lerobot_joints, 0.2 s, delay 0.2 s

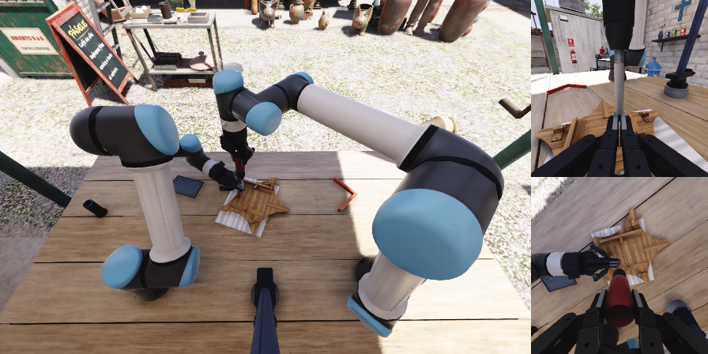R joints 44 15 80 94 89 79, 397 90 301, -2 1 -100, -57 -82 0, 34. L joints -2 32 110 59 37 6, 407 107 97, -57 -82 -7, -82 57 0, 1. Camera -87 -1 855, 59 0 -81, -1 -100 0
{"right_j1.pos": 43.6, "right_j2.pos": 14.7, "right_j3.pos": 80.0, "right_j4.pos": 94.3, "right_j5.pos": 89.3, "right_j6.pos": 78.6, "right_grip.pos": 40, "left_j1.pos": -2.2, "left_j2.pos": 32.3, "left_j3.pos": 110.0, "left_j4.pos": 59.3, "left_j5.pos": 37.2, "left_j6.pos": 5.6, "left_grip.pos": 2}

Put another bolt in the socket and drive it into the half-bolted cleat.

{"right_j1.pos": 43.6, "right_j2.pos": 14.8, "right_j3.pos": 80.0, "right_j4.pos": 94.3, "right_j5.pos": 89.4, "right_j6.pos": 78.6, "right_grip.pos": 0, "left_j1.pos": -2.3, "left_j2.pos": 32.4, "left_j3.pos": 109.7, "left_j4.pos": 58.7, "left_j5.pos": 37.3, "left_j6.pos": 5.6, "left_grip.pos": 19}
